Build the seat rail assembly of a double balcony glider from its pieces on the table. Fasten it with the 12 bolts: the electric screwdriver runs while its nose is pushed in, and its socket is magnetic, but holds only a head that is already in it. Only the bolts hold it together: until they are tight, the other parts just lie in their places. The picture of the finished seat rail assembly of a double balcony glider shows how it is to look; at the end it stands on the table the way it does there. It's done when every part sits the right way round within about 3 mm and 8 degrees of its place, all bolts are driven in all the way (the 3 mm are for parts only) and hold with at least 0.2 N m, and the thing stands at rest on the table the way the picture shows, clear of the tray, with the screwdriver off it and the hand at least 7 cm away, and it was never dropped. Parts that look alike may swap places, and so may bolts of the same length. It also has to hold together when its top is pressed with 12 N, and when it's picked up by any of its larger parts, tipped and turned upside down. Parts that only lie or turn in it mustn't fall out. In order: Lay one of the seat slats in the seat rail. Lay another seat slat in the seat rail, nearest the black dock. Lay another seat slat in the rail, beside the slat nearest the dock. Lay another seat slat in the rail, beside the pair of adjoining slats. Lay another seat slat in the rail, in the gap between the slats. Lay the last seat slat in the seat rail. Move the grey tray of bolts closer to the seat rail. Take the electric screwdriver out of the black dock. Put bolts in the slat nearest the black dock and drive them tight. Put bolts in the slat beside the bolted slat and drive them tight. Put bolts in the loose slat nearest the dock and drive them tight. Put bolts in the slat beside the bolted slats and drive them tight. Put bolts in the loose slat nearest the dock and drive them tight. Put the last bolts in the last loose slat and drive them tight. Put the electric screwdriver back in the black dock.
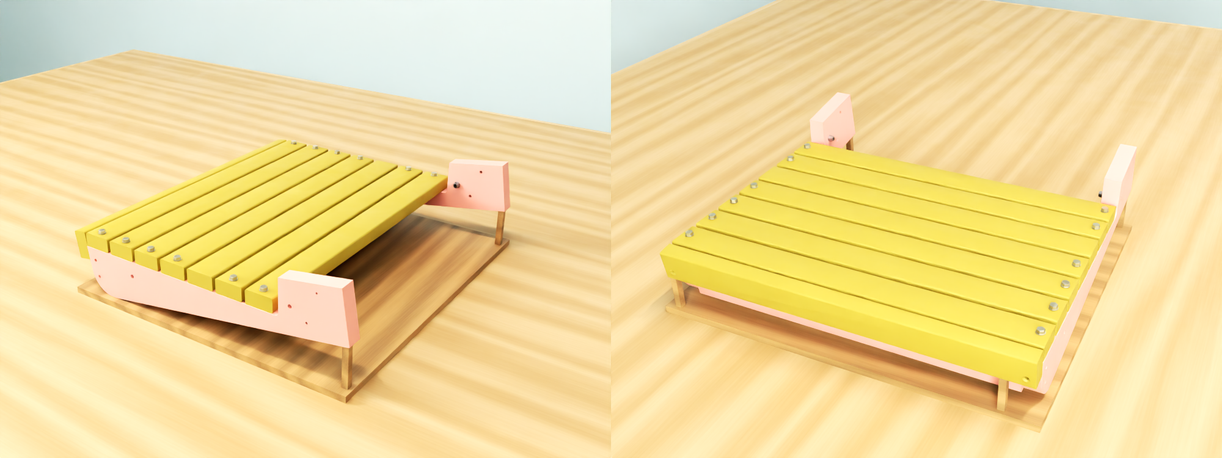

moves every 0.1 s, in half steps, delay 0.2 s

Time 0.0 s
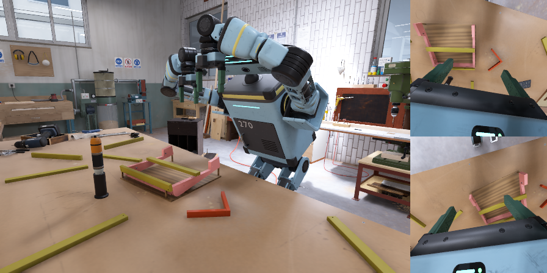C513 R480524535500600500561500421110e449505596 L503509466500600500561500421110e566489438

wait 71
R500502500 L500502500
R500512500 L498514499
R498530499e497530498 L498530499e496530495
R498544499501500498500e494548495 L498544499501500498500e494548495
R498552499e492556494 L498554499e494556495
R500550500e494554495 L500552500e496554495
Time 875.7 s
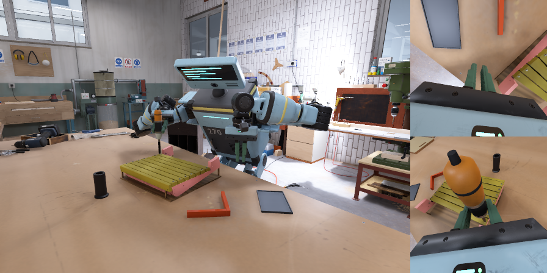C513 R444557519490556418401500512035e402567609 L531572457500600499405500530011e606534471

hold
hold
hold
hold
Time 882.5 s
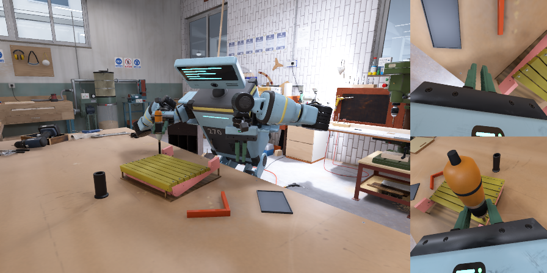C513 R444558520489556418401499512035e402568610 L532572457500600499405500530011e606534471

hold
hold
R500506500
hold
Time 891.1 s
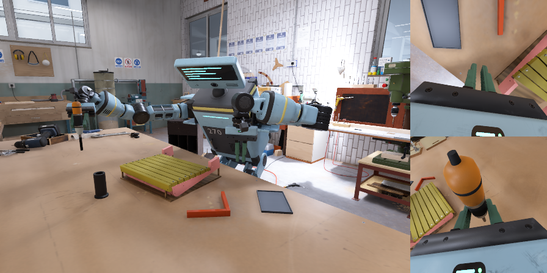C513 R365545495521556420403500474035e406543588 L531572457500600499405500530011e606534471

B500500501
B501502510
B503506527
B505510544
B506513555
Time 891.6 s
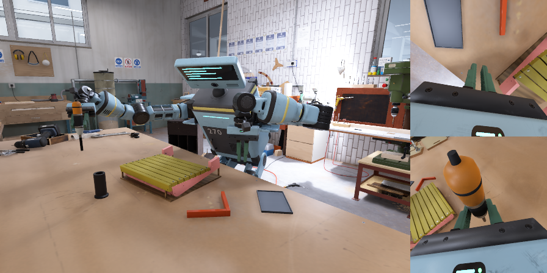C513 R369545488524556421404500471035e407543582 L537572457500600499404500527011e611534473

B506515560
B506514557
B505511548
B503507531
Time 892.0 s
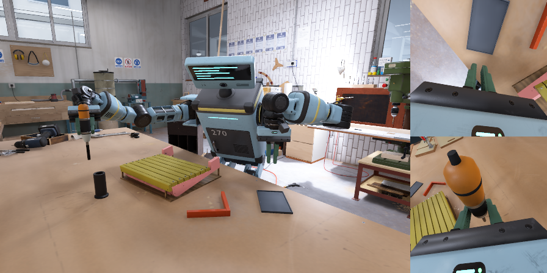C513 R397545454538556426411500454035e417543553 L567572452500600499400500509011e636534481

B501503514
hold
hold
hold
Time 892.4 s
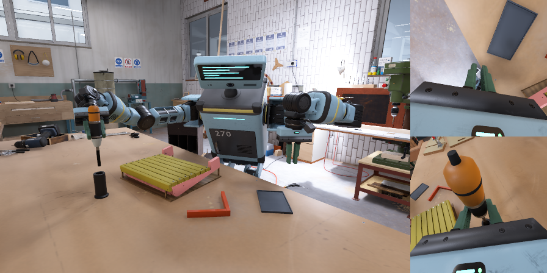C513 R406545444542556428414500449035e421543544 L577572452500600499400500504011e645534485

hold
hold
hold
hold
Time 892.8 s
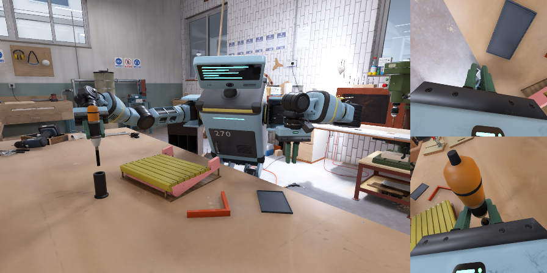C513 R406545444542556428414500450035e421543544 L576572452500600499400500504011e644534485

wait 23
R500500500
R500506500
R500510500
R497506500
hold
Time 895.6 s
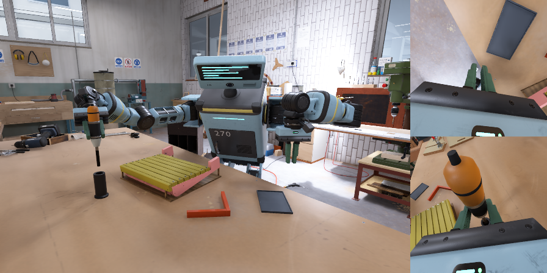C513 R406546444542556428414500449035e421544544 L576572452500600499400500504011e644534485

hold
hold
hold
hold
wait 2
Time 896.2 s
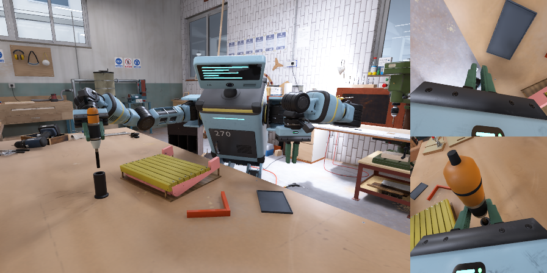C513 R406547444542556428414500450035e421544544 L576572452500600499400500504011e644534485

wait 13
R502504501
R500512503
R499522502
R500530500
R502544501
R502554501
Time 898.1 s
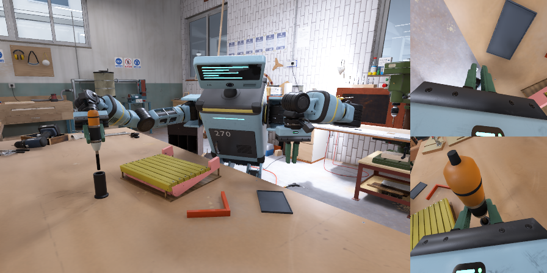C513 R406551444542556428414500450035e420548545 L576572452500600499400500504011e644534485

R500558503
R501554506
R499546504
R500540500
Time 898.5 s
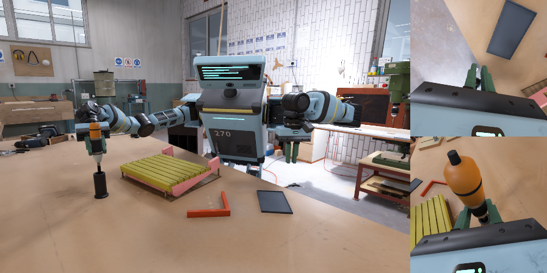C513 R406562444542556428414500450035e419556548 L576572452500600499400500504011e644534485

R500530497
R501522498
R500514500
R500508500
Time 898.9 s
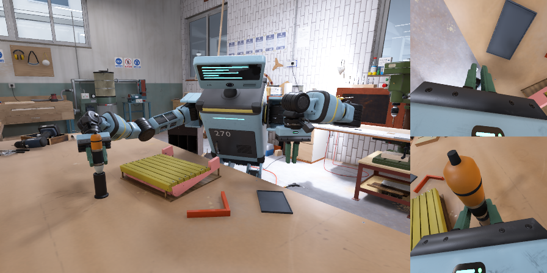C513 R406571444542556428414500450035e420560549 L576572452500600499400500504011e644534485

hold
R502502501
hold
hold
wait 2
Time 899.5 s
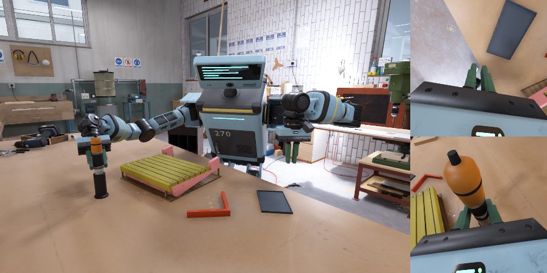C513 R406572444541556428414499450035e420560549 L576572452500600499400500504011e644534485

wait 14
R502502501501500498532
R502504501
hold
R500502500502500501500
hold
hold
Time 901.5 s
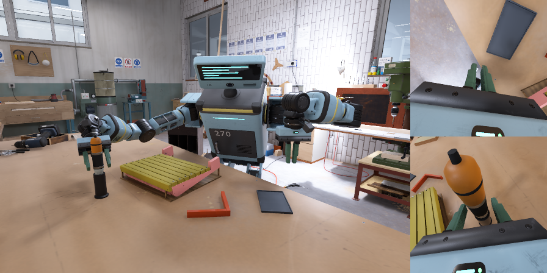C513 R406573444542556428414500450067e420560548 L576572452500600499400500504011e644534485

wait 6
R499498504
R495496514
R487492523
R478486536
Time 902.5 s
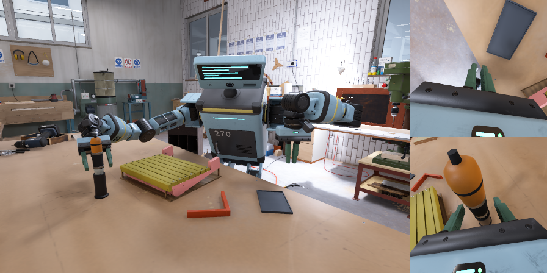C513 R406572444541556428414500450067e419561550 L576572452500600499400500504011e644534485

R470484545
R472482547
R477480540
R481484531
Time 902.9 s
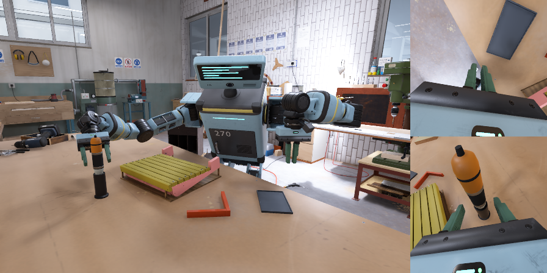C513 R401569453541556428413500450067e414562556 L576572452500600499400500504011e644534485

R486490525
R493496512
R498498503
hold
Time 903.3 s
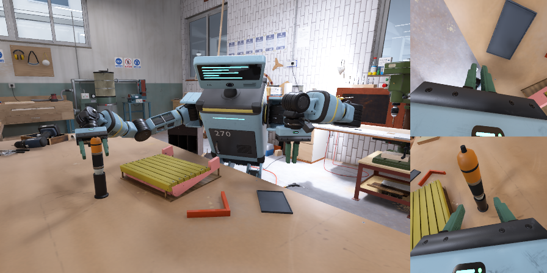C513 R397566459541556428413500450067e412562560 L576572452500600499400500504011e644534485

hold
hold
hold
hold
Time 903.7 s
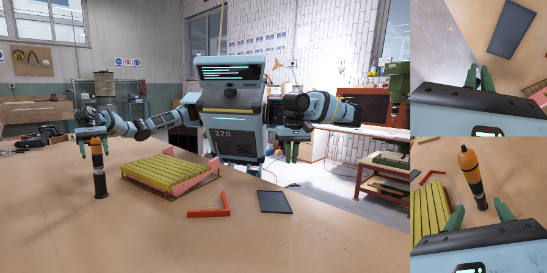C513 R397566459541556428414500450067e412562560 L576572452500600499400500504011e644534485

hold
hold
hold
hold
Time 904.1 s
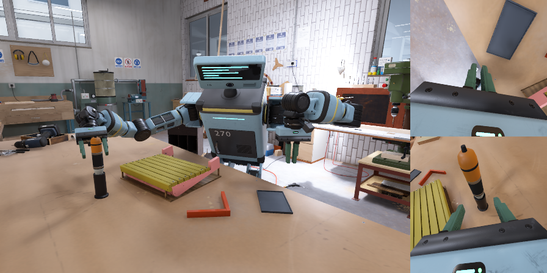C513 R397566459541556428414500450067e412562560 L576572452500600499400500504011e644534485

done
